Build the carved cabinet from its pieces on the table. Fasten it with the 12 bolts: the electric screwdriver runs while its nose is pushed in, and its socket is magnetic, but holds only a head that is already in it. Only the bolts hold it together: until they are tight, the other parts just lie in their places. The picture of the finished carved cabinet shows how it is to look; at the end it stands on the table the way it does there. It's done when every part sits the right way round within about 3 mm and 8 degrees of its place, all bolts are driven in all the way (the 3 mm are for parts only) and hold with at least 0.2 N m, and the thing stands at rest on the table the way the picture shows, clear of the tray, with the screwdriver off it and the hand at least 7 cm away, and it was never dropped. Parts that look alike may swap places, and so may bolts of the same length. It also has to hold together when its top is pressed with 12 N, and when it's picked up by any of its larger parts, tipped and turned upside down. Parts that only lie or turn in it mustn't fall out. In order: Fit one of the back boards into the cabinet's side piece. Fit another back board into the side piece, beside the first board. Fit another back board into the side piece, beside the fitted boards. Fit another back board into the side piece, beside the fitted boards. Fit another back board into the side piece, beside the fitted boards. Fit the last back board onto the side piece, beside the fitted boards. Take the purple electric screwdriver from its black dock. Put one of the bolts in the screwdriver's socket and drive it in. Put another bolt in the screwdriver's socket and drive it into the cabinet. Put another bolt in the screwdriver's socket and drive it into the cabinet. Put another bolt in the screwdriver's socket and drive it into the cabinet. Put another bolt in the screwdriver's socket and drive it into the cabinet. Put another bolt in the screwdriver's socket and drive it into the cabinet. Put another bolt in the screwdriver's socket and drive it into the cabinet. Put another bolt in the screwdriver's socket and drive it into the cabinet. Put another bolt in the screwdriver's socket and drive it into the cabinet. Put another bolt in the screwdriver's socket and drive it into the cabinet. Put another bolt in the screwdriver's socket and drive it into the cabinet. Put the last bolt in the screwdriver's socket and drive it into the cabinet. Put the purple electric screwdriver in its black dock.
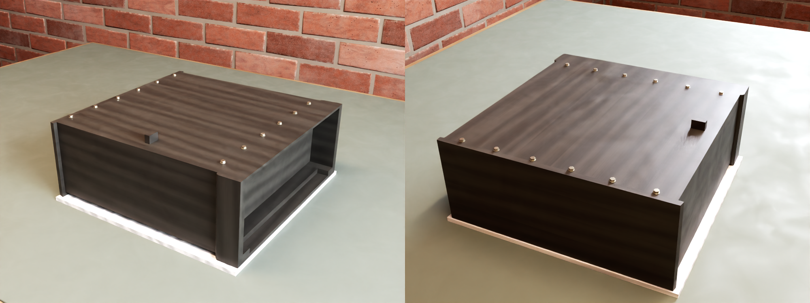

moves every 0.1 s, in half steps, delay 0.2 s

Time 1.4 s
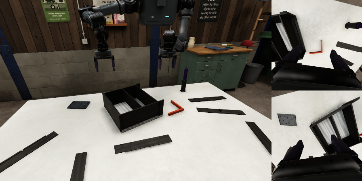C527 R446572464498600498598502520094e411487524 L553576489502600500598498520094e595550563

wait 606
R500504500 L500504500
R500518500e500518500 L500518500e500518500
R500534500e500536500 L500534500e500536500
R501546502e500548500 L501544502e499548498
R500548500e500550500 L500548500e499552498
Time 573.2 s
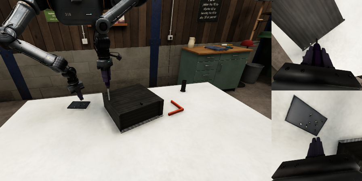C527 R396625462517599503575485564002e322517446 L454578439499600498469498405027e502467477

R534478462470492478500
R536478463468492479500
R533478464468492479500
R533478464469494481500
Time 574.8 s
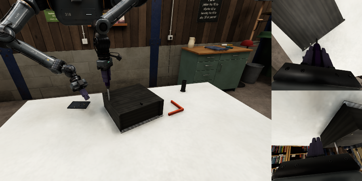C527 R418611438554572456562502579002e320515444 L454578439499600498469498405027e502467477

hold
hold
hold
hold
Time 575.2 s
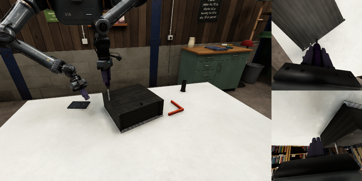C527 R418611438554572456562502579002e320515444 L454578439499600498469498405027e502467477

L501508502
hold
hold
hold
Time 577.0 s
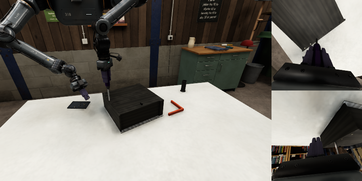C527 R418611438554572456562502579002e320515444 L454578439499600498469498405027e502468477

L500492500
L502486499
L502480499
L502478499
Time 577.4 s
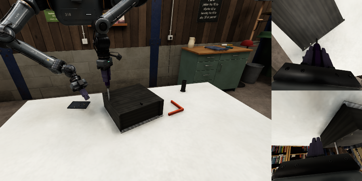C527 R418611438554572456562502579002e320515444 L454577439499600497469497405027e503467477

L500478500
L500478500
L500478500
L500482500e497484499
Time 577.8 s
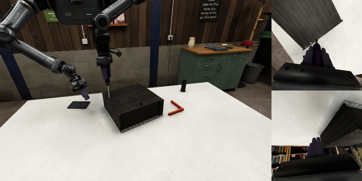C527 R418611438554572456562502579002e320514444 L454573439499600498469497405027e504464478

Re505496496 L498488501
L499492498e497494499
Re497506497
Le497494499
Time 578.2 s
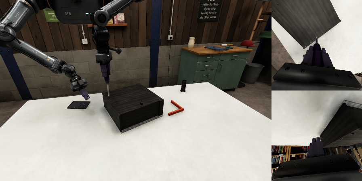C527 R419611438554572456562502579002e321513444 L454570439499600498469497405027e504462478

Re497506497
L499496498e497494499
Re497506499
Le497494499
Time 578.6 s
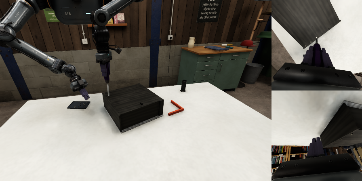C527 R418611438554572456562502579002e321513444 L454569439499600498469497405027e504461478

Re497506497
Le497496499
Re497506499
Le497494499
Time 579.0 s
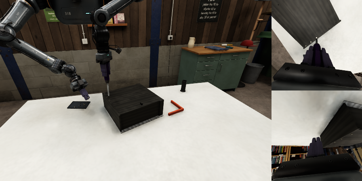C527 R418611438554572456562502579002e321513444 L454569439499600498469497405027e504461478

Re497506497
Le497496499
Re497506499
Le497494499
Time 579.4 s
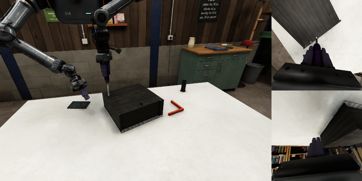C527 R418611438554572456562502579002e321513444 L454569439499600497469497405027e504461478

Re497508497
Le497494499
Re497506499
hold
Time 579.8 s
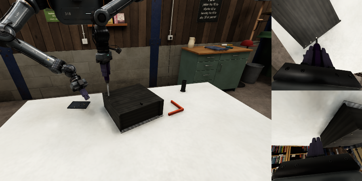C527 R418611438554572456562502579002e321513444 L454569439499600497469497405027e504461478

hold
hold
hold
hold
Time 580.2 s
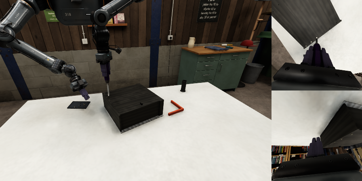C527 R418611438554572456562502579002e320514444 L454569439499600498469497405027e504462478

hold
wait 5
L497494499
L487484500
L470476499500498500500e482484489
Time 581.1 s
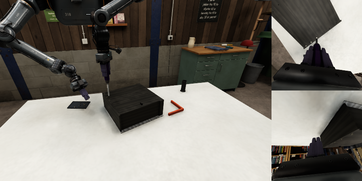C527 R418611438554572456562502579002e320514444 L454569439499600498469498405027e504462478

L444484497500496500500
L420494494500496500500
L404498495500494500500
L402498496500494500500
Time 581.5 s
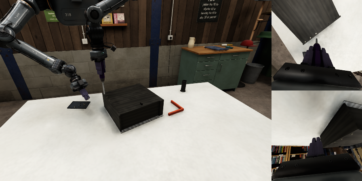C527 R419611438554572456562502579002e320514444 L447566439499600497471497404027e500460476

L411500497500496500500e429508470
L428502498500496500500
L453504498
L475508500
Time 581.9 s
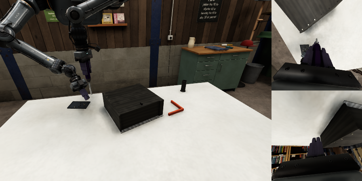C527 R418611438554572456562502579002e320514444 L424566438500600498475498403027e484463468

L491504499
L497500499
hold
hold
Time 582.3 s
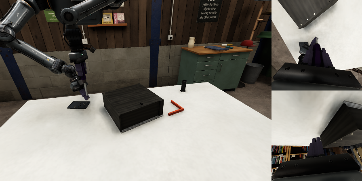C527 R418611438554572456562502579002e321514444 L419567438500600498476498403027e478465466

hold
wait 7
L502500499500506500500
L504506499500520500500
L505508496500530500500
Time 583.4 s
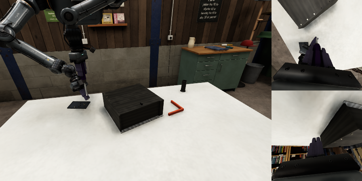C527 R418611438554572456562502579002e321514444 L419567438500600498475498403027e478465466

L503506497500532500500
L503506497500530500500
L502506499500526500500
L500504500500520500500
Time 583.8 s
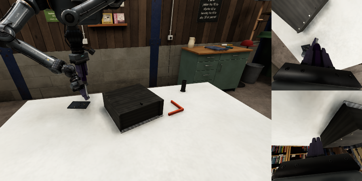C527 R418611438554572456562502579002e321514444 L420569437499600498454498411027e478464466

L500502500
L500502500
L500502500
L500502500
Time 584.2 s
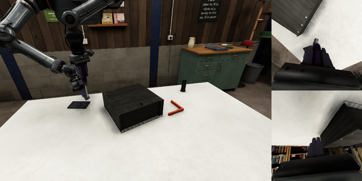C527 R418611438554572456562502579002e321514444 L420570437499600498444498417027e477464466

hold
L500500500
hold
hold
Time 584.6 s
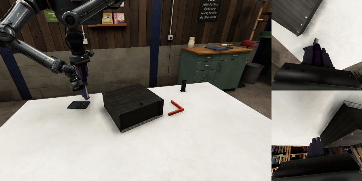C527 R418611438554572456562502579002e321514444 L420571437499600498445498417027e477464466

hold
hold
hold
hold
hold
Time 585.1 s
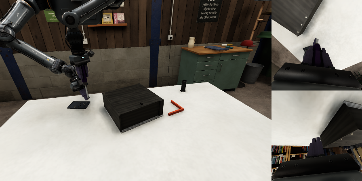C527 R418611438554572456562502579002e321514444 L420571437499600498445498417027e477464466

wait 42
R500500500500500500514
R500500500500500500509
hold
hold
hold
hold
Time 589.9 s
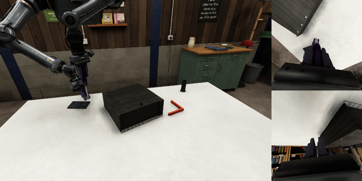C527 R418611438554572456562502579016e321514444 L420571437499600498445498417027e477464466

L500494500e500490500
Re500502500 L500484500
L502476499
L506476494
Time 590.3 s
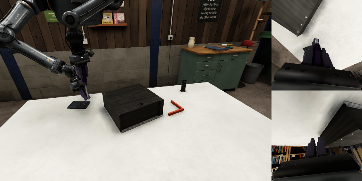C527 R418611438554572456562502579011e320515444 L420571437499600498445498417027e477464466

R496506506499498503500 L516488497
R485510519494492506500 L526492496
R475516527488484514500 L537496492
R473518528481476525500e501506504 L545496490
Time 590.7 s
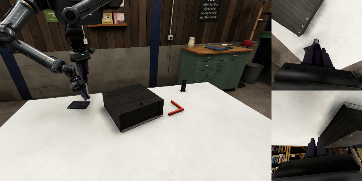C527 R418611439554572456561504580011e320514444 L423566437499600498445498417027e479460466

R473518528477468533500 L555498488
R474518530474462538500e504506505 L561500488
R475518527475460540509 L563500486
R472520530478458541500e508508504 L563502486
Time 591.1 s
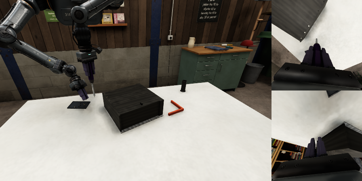C527 R412615445548576455539527588011e321515444 L433566434499600498445498417027e486459469

R473516526477456539500 L565502485
R469518529479456540500 L563502486
R473518526482456542500 L558502485
R473518528484456541500 L553506487
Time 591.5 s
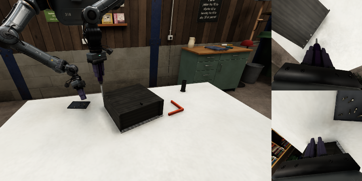C527 R405619451538581455497549587018e323516444 L448567432499600498445498417027e494458473

R471518528484456541500 L539512491
R472518530486454540500 L524520496
R472518530488454542500 L512522498
R471518526490454541500 L504518499
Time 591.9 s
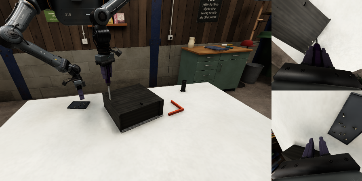C527 R399623458527585456453552571020e330515443 L458569429499600498445498417027e500459476

R471518528492454540500 L500512500
R471518528495454542500
R474520530497452541500
R473520528498452540500
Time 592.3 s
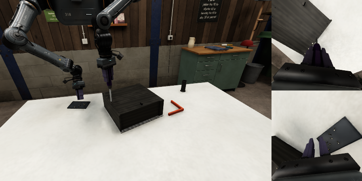C527 R393627464516589457417535543020e334518445 L459573429499600498445498417027e500462475

R471524528500456538500
R469532533501464529500
R474534530500476521500
R484534516
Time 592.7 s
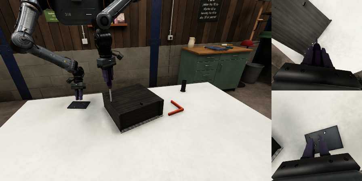C527 R387632471504591460401508510020e337523450 L459573429499600498445498417027e500462475

R495526504501498502500
R500512500e515500501 L499498498
hold
hold
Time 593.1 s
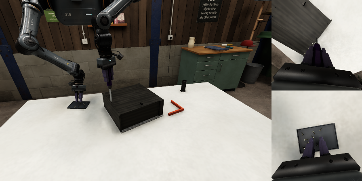C527 R384639474501592460400502502020e341526453 L459573429499600498445498417027e500462475

hold
R499500498
hold
hold
hold
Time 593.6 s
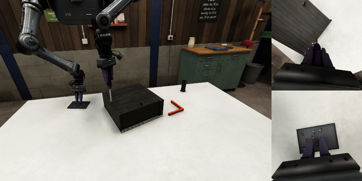C527 R384639474501592460400502502020e342526453 L459573429499600498445498417027e499462475

hold
hold
hold
hold
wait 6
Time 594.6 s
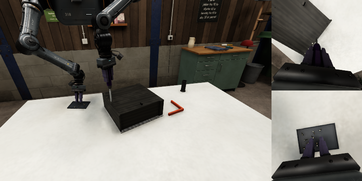C527 R384639474501592460400502502020e342526452 L459573429499600498445498417027e499462475

hold
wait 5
R500502500500500500491 L502500499
R502504499500502500500 L503502497
R502506499500504500500 L505504496
